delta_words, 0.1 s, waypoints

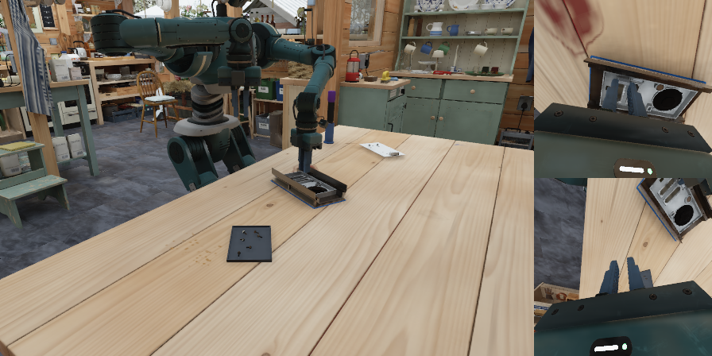R -72 184 979, 0 100 0, 100 0 -7, 16. L 121 384 1087, -1 100 0, 49 0 -87, 17. Base. Camera 436, 0 36 93, 100 0 0

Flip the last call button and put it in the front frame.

R right 0 tipaway 0 L down 2 tipaway 0 close 17 B500500500
